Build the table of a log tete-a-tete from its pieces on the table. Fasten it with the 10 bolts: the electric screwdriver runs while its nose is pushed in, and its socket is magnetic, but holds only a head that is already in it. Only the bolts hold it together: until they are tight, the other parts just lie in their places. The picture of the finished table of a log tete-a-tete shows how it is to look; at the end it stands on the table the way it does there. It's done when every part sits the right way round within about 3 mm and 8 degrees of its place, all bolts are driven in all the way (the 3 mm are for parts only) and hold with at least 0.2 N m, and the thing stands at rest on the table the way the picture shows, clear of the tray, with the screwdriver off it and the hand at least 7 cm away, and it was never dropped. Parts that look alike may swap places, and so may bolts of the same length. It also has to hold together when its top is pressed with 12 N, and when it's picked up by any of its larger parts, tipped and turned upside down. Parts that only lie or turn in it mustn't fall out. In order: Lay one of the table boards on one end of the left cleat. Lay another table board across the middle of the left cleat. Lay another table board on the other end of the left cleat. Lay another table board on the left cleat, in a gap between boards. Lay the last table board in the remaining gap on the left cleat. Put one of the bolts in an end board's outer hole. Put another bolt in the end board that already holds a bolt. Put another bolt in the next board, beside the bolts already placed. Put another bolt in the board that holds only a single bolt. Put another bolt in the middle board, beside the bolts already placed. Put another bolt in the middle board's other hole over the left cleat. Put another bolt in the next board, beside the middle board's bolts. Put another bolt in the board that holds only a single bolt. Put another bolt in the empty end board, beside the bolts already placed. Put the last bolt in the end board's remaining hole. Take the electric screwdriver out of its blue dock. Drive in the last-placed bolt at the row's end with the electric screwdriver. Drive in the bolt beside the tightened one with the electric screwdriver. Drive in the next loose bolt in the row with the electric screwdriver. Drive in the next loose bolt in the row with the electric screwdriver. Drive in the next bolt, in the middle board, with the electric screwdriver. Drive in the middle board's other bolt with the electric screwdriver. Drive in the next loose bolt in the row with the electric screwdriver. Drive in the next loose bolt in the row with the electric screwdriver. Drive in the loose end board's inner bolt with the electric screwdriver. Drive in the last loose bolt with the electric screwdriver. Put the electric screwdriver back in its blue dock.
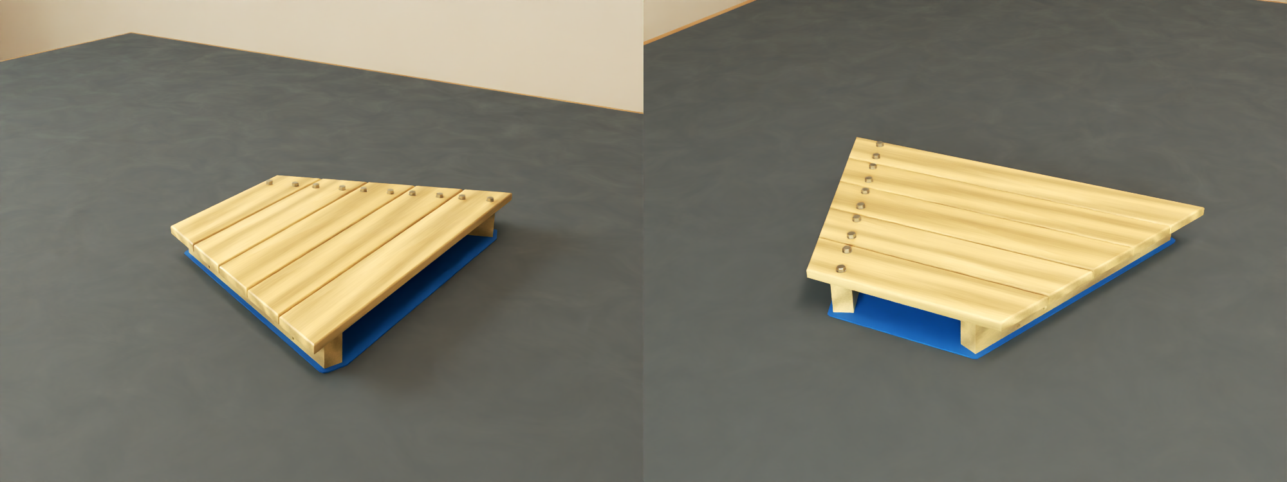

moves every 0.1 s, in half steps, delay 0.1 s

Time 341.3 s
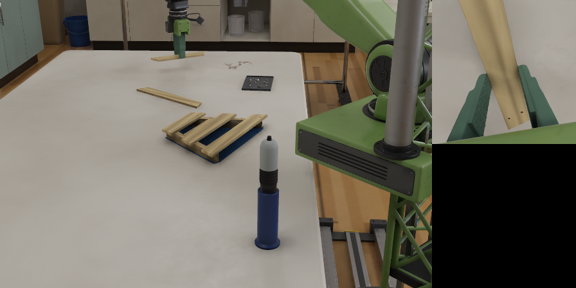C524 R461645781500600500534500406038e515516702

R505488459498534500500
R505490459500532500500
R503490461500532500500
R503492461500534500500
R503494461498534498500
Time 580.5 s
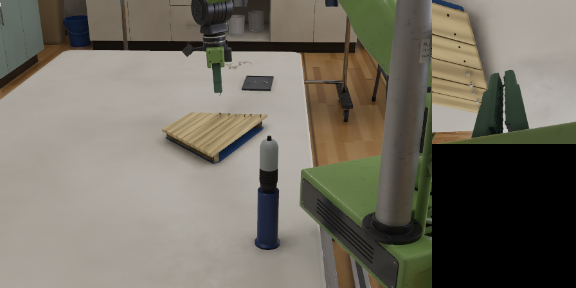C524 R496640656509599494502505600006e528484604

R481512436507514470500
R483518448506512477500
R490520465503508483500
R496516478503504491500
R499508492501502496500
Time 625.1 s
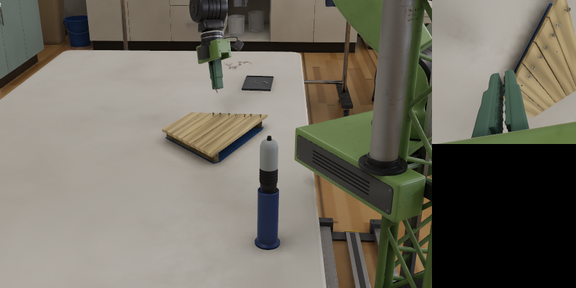C524 R495639659508592462560465428006e520475646

R482502465506472523500
R484502464508472521500
R482504465508472521500
R480506465506472521500
R482508465506472521500
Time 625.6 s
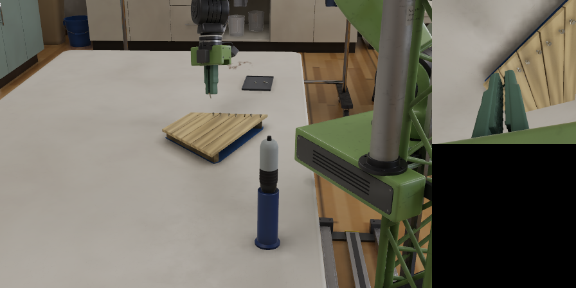C524 R490640650499595469580482443006e519472640

R482510469506474521500
R484514476505480517500
R489516484502486512500
R494516491501492506500
R497512496
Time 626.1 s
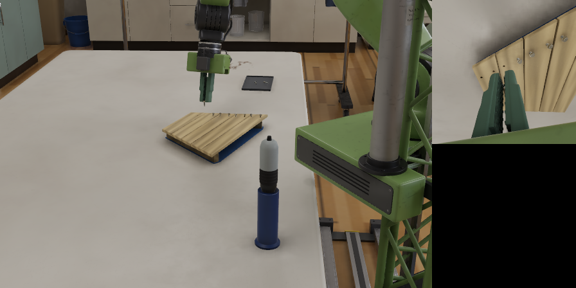C524 R486643643490595472592498460006e516472638

hold
hold
hold
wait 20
R500502498
R502512498
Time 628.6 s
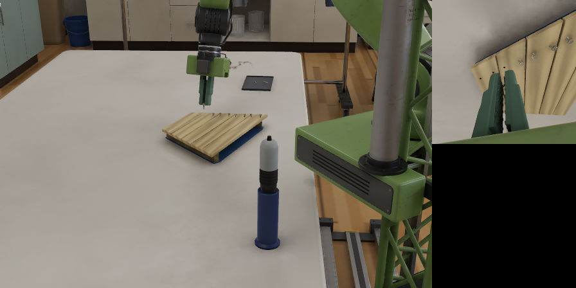C524 R486645642489595472592499461006e515473638

R502522498
R502522500
R500516500
R500510500
R498508500
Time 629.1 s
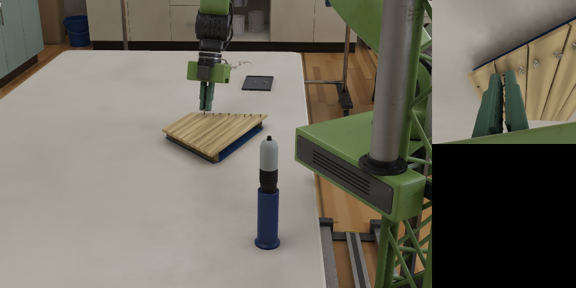C524 R486649642489595472592499461006e512477641

hold
R502502498
hold
R502500500
hold
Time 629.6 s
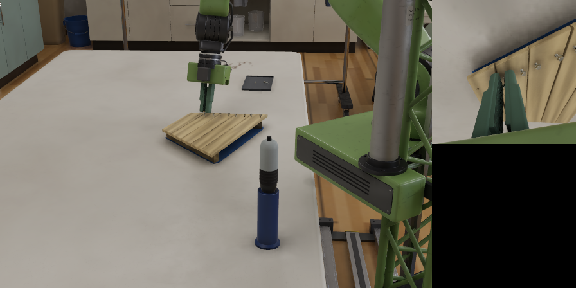C524 R486650642489595472592499461006e512477641

R500500502
hold
hold
hold
R500502500
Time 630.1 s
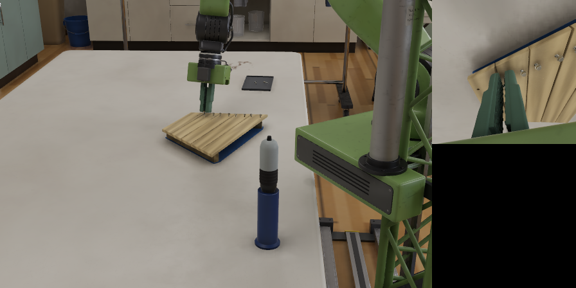C524 R486650642489595472592499461006e512477641

hold
hold
hold
hold
hold
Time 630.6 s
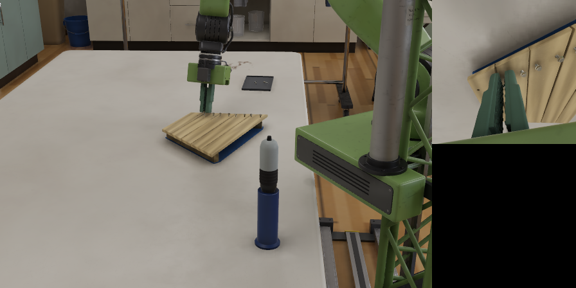C524 R486650642489595472592499461006e512477641

hold
hold
hold
hold
hold
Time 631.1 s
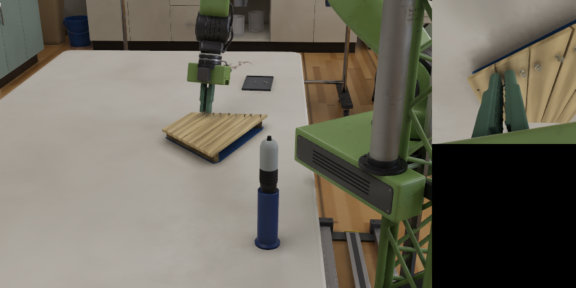C524 R486650642489595472592499461006e512477641

hold
hold
hold
hold
hold
hold
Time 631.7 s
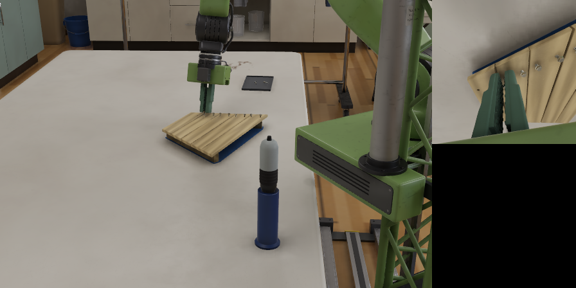C524 R486650642489595472592499461006e512477641

hold
hold
hold
hold
hold
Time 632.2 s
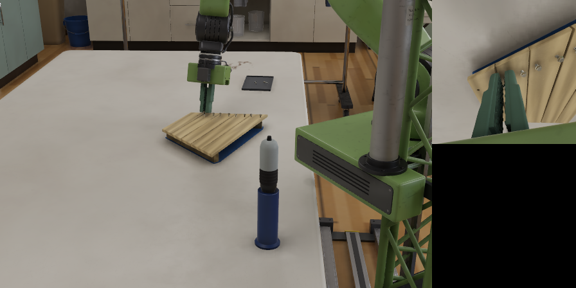C524 R486650642489595472592499461006e512477641

hold
hold
hold
hold
hold
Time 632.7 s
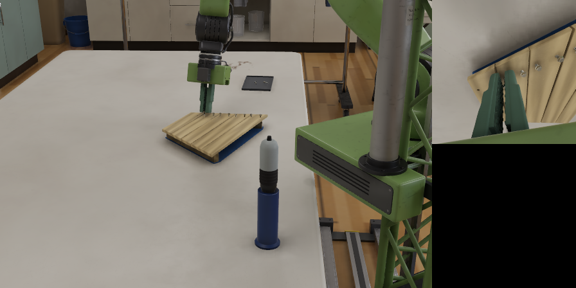C524 R486650642489595472592499461006e512477641

hold
hold
hold
hold
hold
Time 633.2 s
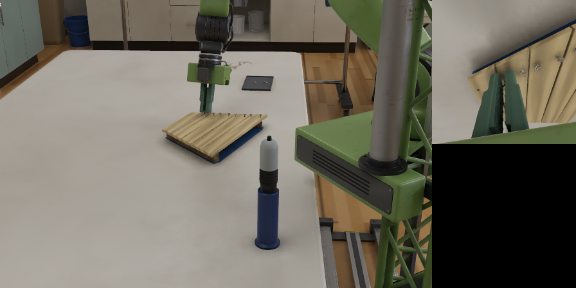C524 R486650642489595472592499461006e512477641

hold
hold
hold
hold
hold
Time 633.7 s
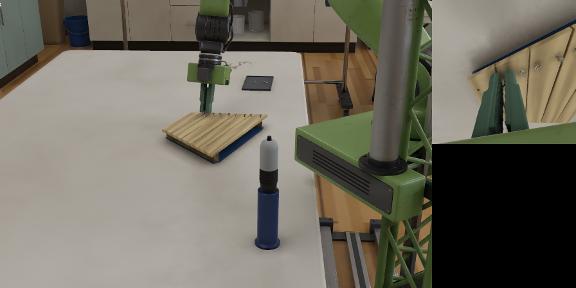C524 R486650642489595472592499461006e512477641

hold
hold
hold
hold
hold
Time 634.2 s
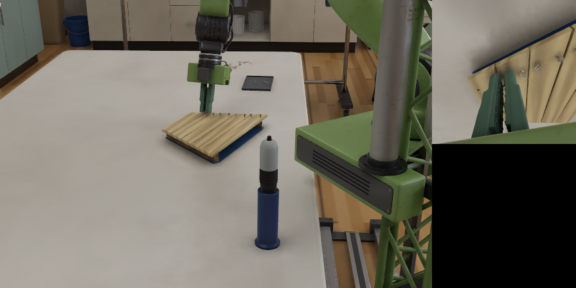C524 R486650642489595472592499461006e512477641

hold
hold
hold
hold
hold
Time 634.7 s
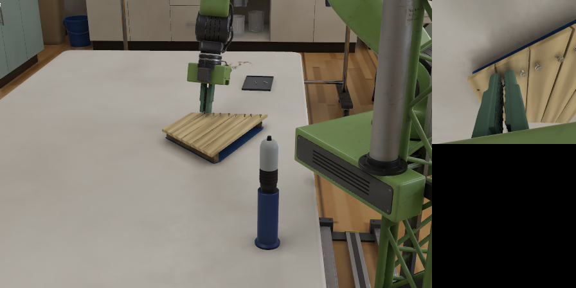C524 R486650642489595472592499461006e512477641

hold
hold
hold
hold
hold
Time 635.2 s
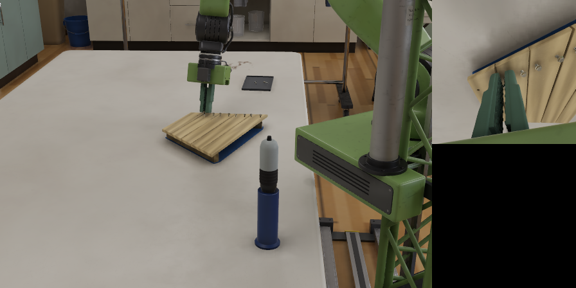C524 R486650642489595472592499461006e512477641

hold
hold
hold
hold
hold
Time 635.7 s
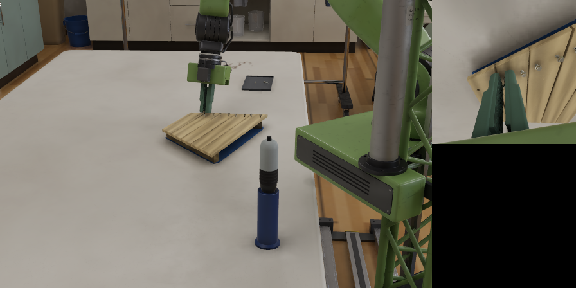C524 R486650642489595472592499461006e512477641

hold
hold
hold
hold
hold
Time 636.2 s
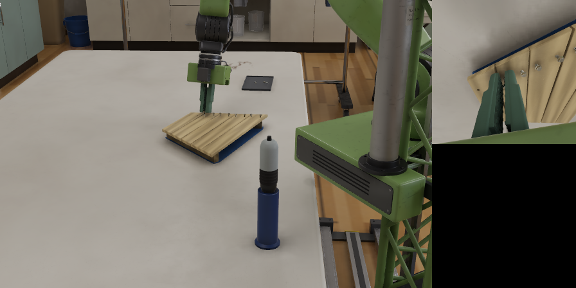C524 R486650642489595472592499461006e512477641

hold
hold
R500500500500500500514
R500500500500500500505
hold
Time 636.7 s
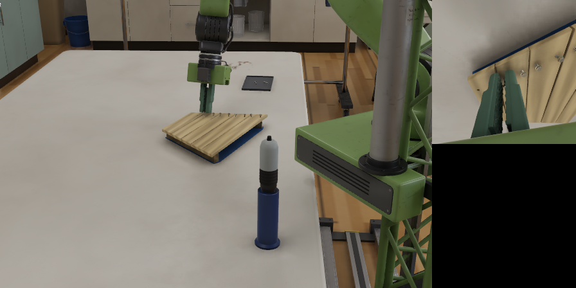C524 R486650642489595472592499461013e512477641

hold
R500498500
R500492500
R500484500
R503476508499504496500
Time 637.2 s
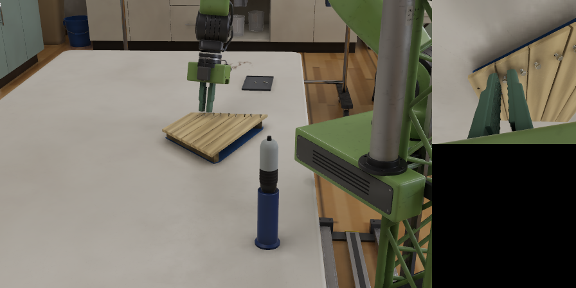C524 R486648642489595472592499461011e513476640

R507472517499510492500
R513474526498516488500
R518478533499522482500
R521486539498524478500
R519490541496526478500
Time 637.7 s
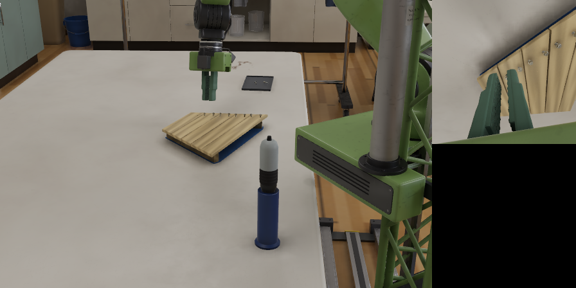C524 R489642648496596472585489449011e517472639

R522492543496528478500
R526492542498528476500
R526494542498528476500
R522496543498528476519
R522494543498528476500
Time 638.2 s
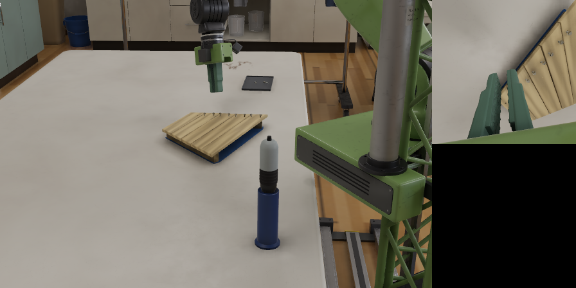C524 R495640659508594468566471430011e520474645

R521494541498526476500
R521496541496526478500
R522496543496528478500
R522496543498528476500
R519496541498528476500
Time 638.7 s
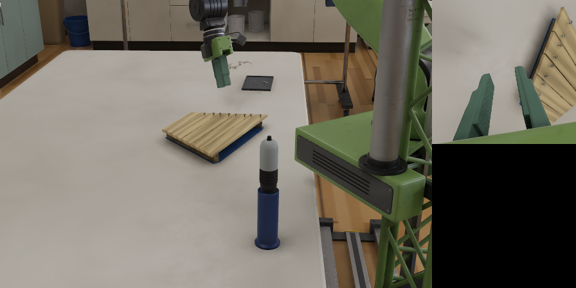C524 R501639671519591462538458418030e522479652

R519498541498526476500
R522498543496526478500
R519496541496528478500
R521498541498528476500
R521500541498528476500
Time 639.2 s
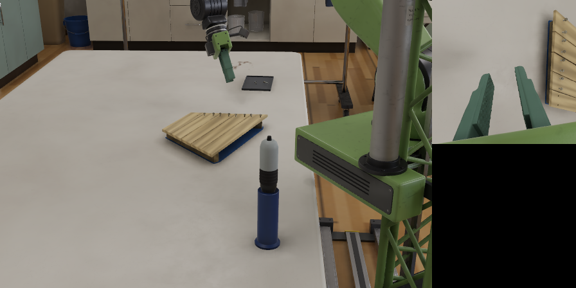C524 R507638683527584453503451413030e525487663

R519500541496526476500
R519500541496526478500
R518502542498528478500
R519502541498528476500
R519506541496528476500
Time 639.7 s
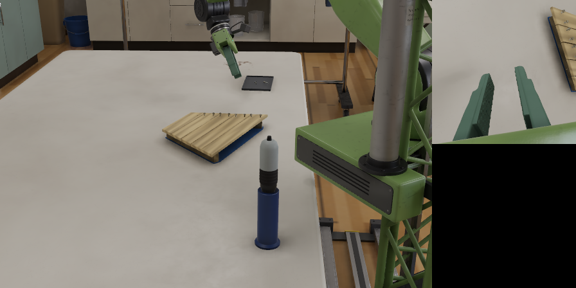C524 R511638693531577445474451417030e527494671

R517506540496528478500
R519504539498528478500
R519504539498526476500
R517504540496526476500
R518504542496528478500
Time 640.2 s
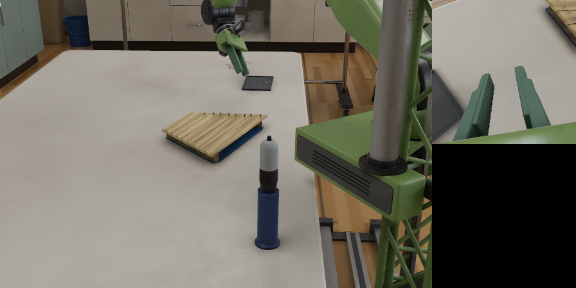C524 R517639705531568434441459430030e532506683

R519504539498528478500
R519506539498528476500
R517508540496528476500
R517508540496528478500
R515508540496528478500
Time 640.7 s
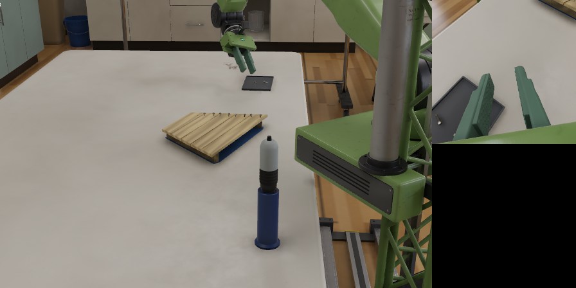C524 R521641715526561425420470448030e536515691

R516508542496526478500
R516512542496526476500
R518512542498528476500
R516514542498528478500
R515518540497526480500
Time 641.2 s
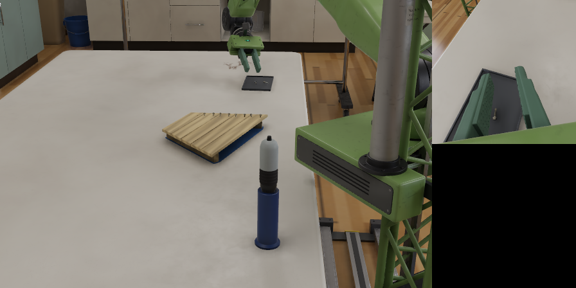C524 R525643727519554418405488471030e543527700

R512524534497522482500
R508530525498518486500
R505530517498512490500
R503526508
R498518502
